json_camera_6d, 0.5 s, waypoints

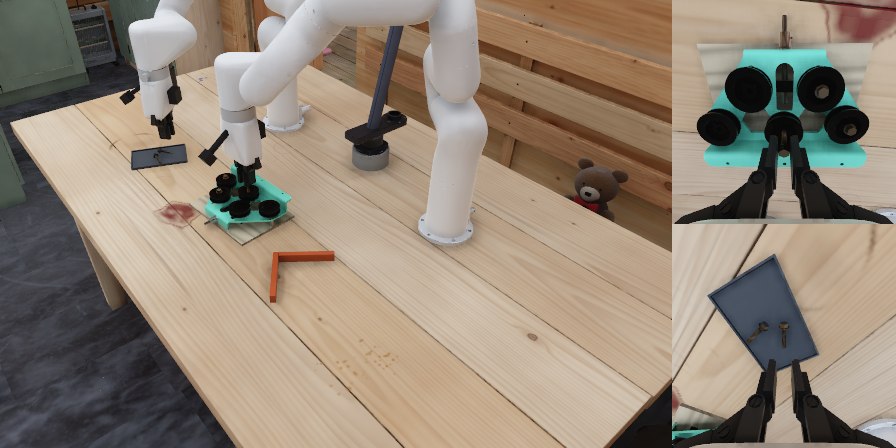R -457 -257 1505, 0 78 62, 19 -61 77, 16. L -210 -118 1308, 1 79 61, -69 -44 57, 13. Camera 810, 0 -79 -62
{"right": {"position": [-0.457, -0.257, 1.505], "rotation": [-0.982, -0.114, 0.149, 0.188, -0.611, 0.769], "gripper": 0.016}, "left": {"position": [-0.210, -0.118, 1.308], "rotation": [-0.723, 0.426, -0.545, -0.691, -0.438, 0.575], "gripper": 0.013}}

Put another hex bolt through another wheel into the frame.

{"right": {"position": [-0.457, -0.258, 1.505], "rotation": [-0.982, -0.114, 0.150, 0.188, -0.611, 0.769], "gripper": 0.016}, "left": {"position": [-0.210, -0.114, 1.310], "rotation": [-0.722, 0.423, -0.547, -0.692, -0.438, 0.574], "gripper": 0.000}}
